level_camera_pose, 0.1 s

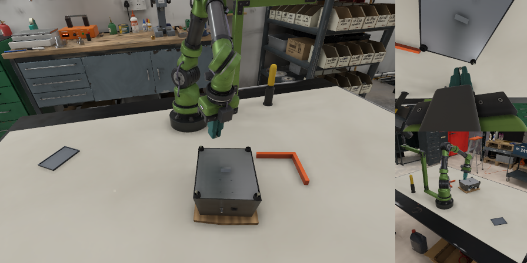R 35 351 518, -8 97 21, -90 2 -44, 6. Camera 505, -2 56 83, 100 4 0
R509588380492597521410502456006

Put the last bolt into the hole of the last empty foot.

R515587379491598517418502443000
